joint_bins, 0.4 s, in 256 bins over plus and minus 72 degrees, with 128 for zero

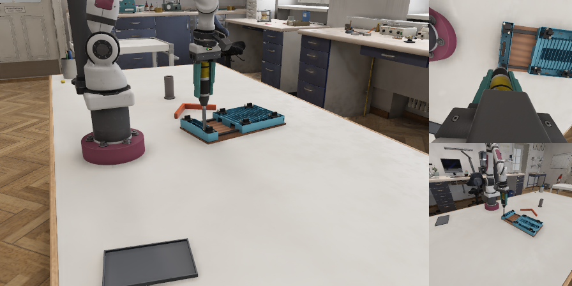R joints 8 6 132 -6 50 -130, 265 -15 913, -1 10 -100, 98 22 1, 33. Camera -106 -1009 1186, 35 86 -38, 93 -38 0

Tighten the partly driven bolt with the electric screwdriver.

128 128 128 128 127 128 3
